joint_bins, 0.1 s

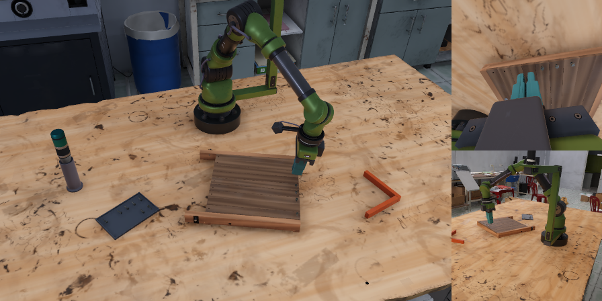R joints -3 35 19 94 -33 74 -60, 403 122 78, -16 -6 -99, 90 -42 -12, 6. Camera 1163 -335 857, -74 23 -64, 30 95 0

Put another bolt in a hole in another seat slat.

111 134 122 121 112 147 135 0
